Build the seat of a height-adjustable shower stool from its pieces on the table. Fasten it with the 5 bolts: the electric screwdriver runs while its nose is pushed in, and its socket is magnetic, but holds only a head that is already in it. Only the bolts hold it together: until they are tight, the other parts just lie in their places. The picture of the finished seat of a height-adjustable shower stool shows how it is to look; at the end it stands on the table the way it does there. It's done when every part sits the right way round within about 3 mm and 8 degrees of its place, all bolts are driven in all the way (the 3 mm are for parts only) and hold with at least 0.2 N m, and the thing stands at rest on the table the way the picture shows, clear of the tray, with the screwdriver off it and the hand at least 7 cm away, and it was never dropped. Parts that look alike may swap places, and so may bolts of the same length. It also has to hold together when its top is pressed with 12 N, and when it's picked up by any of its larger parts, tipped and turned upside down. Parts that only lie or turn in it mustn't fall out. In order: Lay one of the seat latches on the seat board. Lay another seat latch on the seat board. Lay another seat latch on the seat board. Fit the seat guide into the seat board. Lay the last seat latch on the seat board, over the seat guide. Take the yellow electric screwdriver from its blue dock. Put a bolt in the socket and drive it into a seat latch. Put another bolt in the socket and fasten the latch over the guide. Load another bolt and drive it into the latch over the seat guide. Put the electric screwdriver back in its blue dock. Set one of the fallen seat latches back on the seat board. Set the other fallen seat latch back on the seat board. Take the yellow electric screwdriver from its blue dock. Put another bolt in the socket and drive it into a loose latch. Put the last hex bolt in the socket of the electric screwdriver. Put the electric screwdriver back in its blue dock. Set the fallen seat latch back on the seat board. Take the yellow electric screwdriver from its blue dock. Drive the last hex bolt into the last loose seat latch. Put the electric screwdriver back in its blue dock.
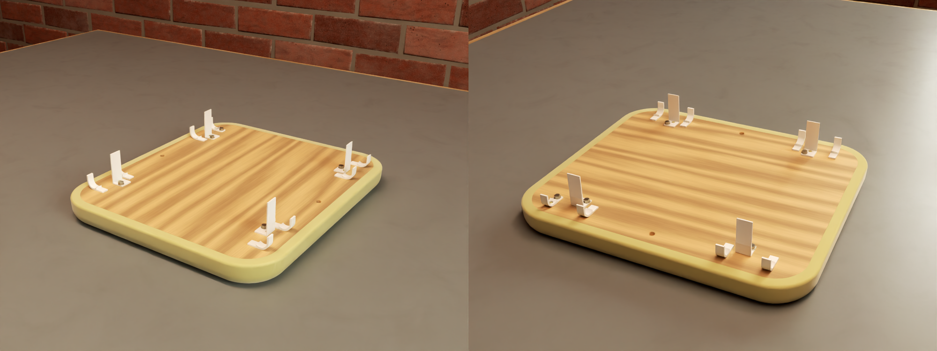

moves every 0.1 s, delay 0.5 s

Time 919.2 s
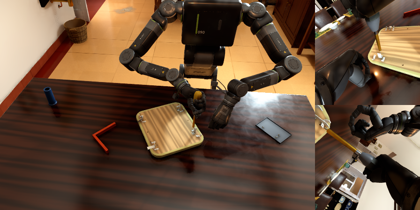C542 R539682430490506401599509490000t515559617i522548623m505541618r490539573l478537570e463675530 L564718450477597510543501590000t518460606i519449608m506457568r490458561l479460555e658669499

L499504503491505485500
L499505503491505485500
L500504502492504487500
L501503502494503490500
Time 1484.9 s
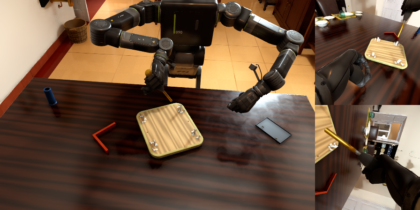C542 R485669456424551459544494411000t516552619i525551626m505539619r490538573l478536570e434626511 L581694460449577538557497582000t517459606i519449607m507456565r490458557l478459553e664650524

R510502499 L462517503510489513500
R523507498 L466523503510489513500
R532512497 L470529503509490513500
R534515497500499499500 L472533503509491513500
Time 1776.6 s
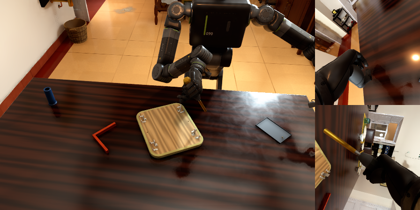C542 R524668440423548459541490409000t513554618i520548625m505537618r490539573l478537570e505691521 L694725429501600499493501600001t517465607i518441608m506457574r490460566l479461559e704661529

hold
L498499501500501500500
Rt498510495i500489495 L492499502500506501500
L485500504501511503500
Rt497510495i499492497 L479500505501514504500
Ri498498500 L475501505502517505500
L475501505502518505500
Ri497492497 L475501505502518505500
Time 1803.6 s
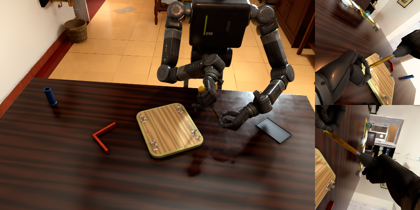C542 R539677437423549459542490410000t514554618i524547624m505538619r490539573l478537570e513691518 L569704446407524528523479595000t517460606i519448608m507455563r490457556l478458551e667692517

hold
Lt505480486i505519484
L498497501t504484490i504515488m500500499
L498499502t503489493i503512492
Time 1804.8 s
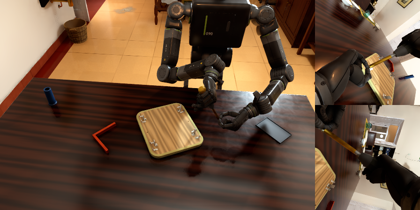C542 R539677437423548459542490410000t514554618i524547624m505538619r490539573l478537570e513691518 L570705446407524528523479595000t517461606i519449608m507455562r490457556l478458551e667692518

L503505503t500497499
L501501502m500500502r500501502l500501502
hold
Lm500500501
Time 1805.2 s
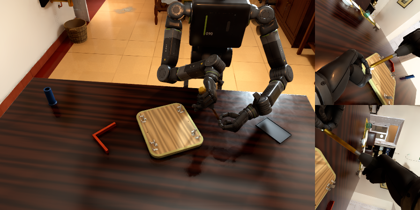C542 R539677437422548459542491410000t514554618i524547624m505538619r490539573l478537570e513691519 L570707446407524528523479595000t519461606i520449608m507455563r490457556l478458551e666693518

Lm500500501
Li500502499r500500501l500500501
Lm500500501
hold
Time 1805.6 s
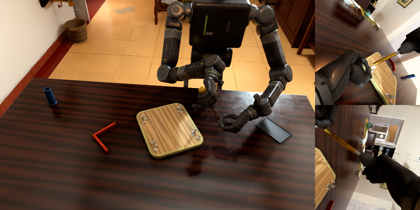C542 R540677437422548459542491410000t514554618i524547624m505538619r490539573l478537570e513691519 L571709447407524528523479595000t519461607i520449608m507456566r490458559l479460553e666694520

hold
hold
hold
hold
hold
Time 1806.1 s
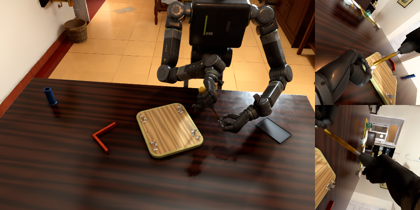C542 R539677437422548459542490410000t514554618i524547624m505538619r490539573l478537570e513691519 L571709447407524528523479595000t519461607i519449608m507456567r490458560l478460554e666694520

hold
Rt499510495
hold
hold
hold
hold
hold
hold
Lt500497498
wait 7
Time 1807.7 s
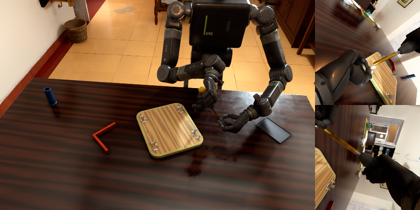C542 R539677437422548459542490410000t515555618i524547625m505538619r490539573l478537570e513691519 L571709447407524528523479595000t519461607i519449608m507456567r490458560l478460554e666694520

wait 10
Lt499497498
hold
hold
Lt500497498
hold
Li500502499
hold
hold
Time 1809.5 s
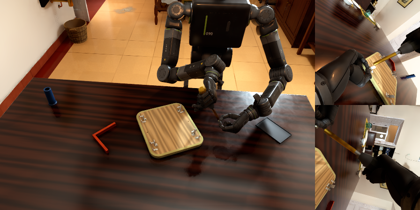C542 R539677437422548459542490410000t515555618i524547625m505538619r490539573l478537570e513691519 L571709447407524528523479595000t518461607i519449608m507456567r490458560l478460554e666694520

hold
hold
hold
L499497499t501496497i501503498
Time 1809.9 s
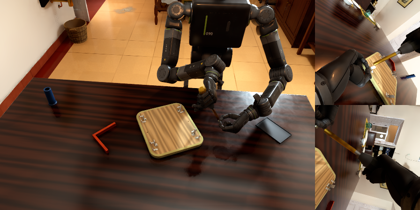C542 R539677437422548459542490410000t515555618i524547625m505538619r490539573l478537570e513691519 L571709447407524528523479595000t518461606i519449608m507456567r490458560l478460554e666694520

L500494497m500500499r500500499l501500499
L499491497m500500498r499499498l500499498
L497491499
L496492501m500500498
Lr500500499
L499497501
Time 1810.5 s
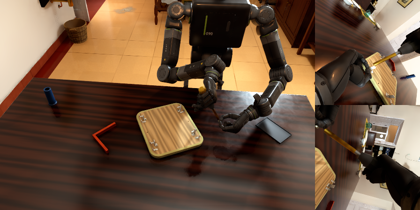C542 R539677437422548459542490410000t515555618i524547625m505538619r490539573l478537570e513691519 L571709446407524528523479595000t518461606i519449608m507456567r490458560l478460554e666694520

hold
Rt500510495
hold
hold
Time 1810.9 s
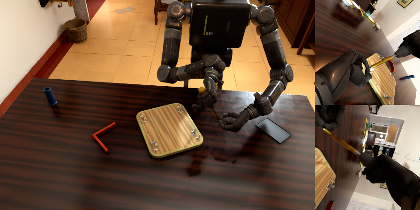C542 R539677437422548459542490410000t515555618i524547625m505538619r490539573l478537570e513691519 L570706446407524528523479595000t518461606i520449608m507456565r490458558l478459553e666693518

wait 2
L499497501t501490494i501509495m500500501r500500501
L499495501t502482488i503516489
L498494502t503477483i504520484r500500499
L497494502m500500499l501500499e502497497
L497494501t504477482i505521483m500499498r500499498
L497494501
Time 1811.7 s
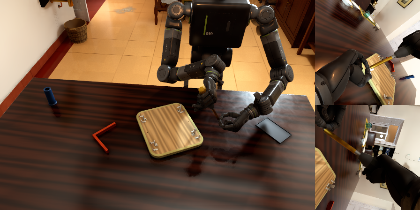C542 R539677437422548459542490410000t515555618i524547625m505538619r490539573l478537570e513691519 L570705445407524528523479595000t518461606i520449608m507456564r490458558l478459552e666693518

L497494501l500499499
L497494500m500500499
L497494500r500500499
L497495500
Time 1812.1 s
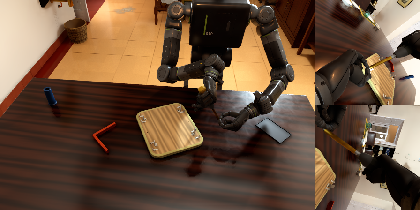C542 R539677437423548459542490410000t515555618i524547625m505538619r490539573l478537570e513691519 L570704446407524528523479595000t517460606i519449608m507456565r490458557l478459552e667692517

hold
L498496500
hold
L498496499
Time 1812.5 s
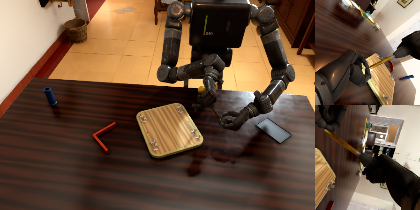C542 R539677437423548459542490410000t515555618i524547625m505538619r490539573l478537570e513691518 L570704446407524528523479595000t517460606i519449608m507455563r490457556l478458551e667691517

hold
L499495500
hold
L499496500
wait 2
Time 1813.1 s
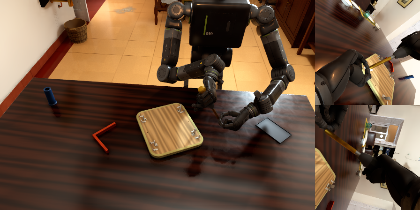C542 R539677437423548459542490410000t515555618i524547625m505538619r490539573l478537570e513691518 L570704445407524528523479595000t517460607i519449608m507455563r490457556l478458551e667691517

hold
L498496500
R501501502500500501500
Rt500510494i497491496
L498496500
hold
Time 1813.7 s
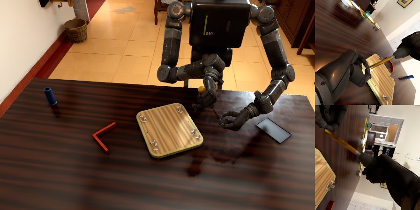C542 R539677437423548459542490410000t515555618i524547625m505538619r490539573l478537570e513691518 L570703445407524528523479595000t517460607i519449608m507455563r490457556l478458551e667691517

Rt500510495i497492497 L498497500t504479484i505519485
L498498502t503483488i503515489m500500499
L499500502t503487491i503511492r500499499
Ri495490496 L500501502t502490493i502509494
L500502501t502492495i502507496
Ri496489495 L500502501t501493496i501505497m500500501
L500502500t501494497
L501503501t501495497i498504497r500501501
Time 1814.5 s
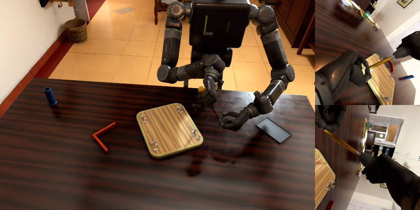C542 R539677437423548459542490410000t515555618i525549625m505538619r490539573l478537570e513691518 L570704445407524528523479595000t517460607i519449608m507455562r490457556l478458551e667692517

Ri496493497 L503507501t501496497i500504497m500500501l500501501
L504510501m500501502r500501502
L503508501t501497498i501503498l501501502
Ri496491496 L501504502t500498500m500500502r500501502
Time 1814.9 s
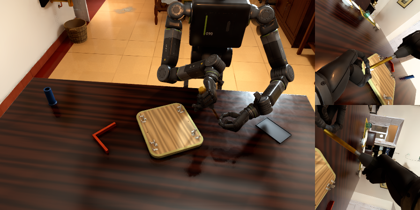C542 R539677437422548459542490410000t515554618i525547625m505538619r490539573l478537570e513691519 L570705445407524528523479595000t517460606i521449609m507455562r490456555l478458551e667692517

Ri496490496 L500501502m500500502l501500502
L499498501r500500501l500500501
Lm500500501r500500501
Rt501510495 Lm500500501
